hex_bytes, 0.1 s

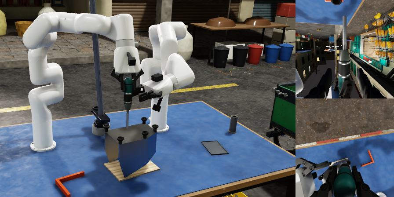R -56 441 1367, 12 92 -37, -96 1 -27, 34. L -13 488 1396, -80 17 -57, 58 0 -81, 58. Camera 882, 2 34 94, 100 -5 0

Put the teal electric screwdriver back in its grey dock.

8007FF800800800800FF7809806895800800800584
